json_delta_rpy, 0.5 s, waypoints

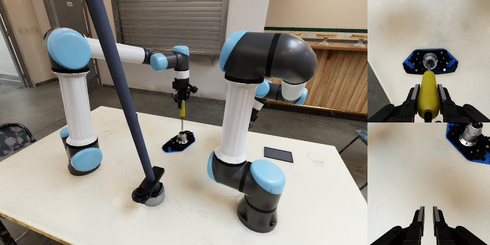R 461 -289 135, -29 40 -87, 80 60 1, 14. L 428 21 257, 0 -2 -100, -94 34 -1, 29. Camera -506 -309 682, 83 28 -48, 33 -94 1

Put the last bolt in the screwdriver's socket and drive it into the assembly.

{"right": {"position": {"x": -22.4, "y": -34.8, "z": 26.5}, "rotation": {"roll": -17.0, "pitch": -12.0, "yaw": 2.3}}, "left": {"position": {"x": -0.2, "y": 0.2, "z": 0.7}, "grip": 0.23}}
